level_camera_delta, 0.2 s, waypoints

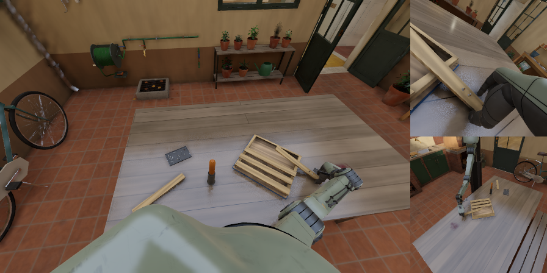R 648 825 387, 1 100 1, 60 -1 80, 27, tips 20 24 148, 20 89 150, 8 52 89, -13 48 79. Base. Head 50 50. Camera 845, 0 77 64, 100 0 0

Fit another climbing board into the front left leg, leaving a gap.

R500502500500500500499t500500500i500500500m500500500r500500500 B500500500 E499500
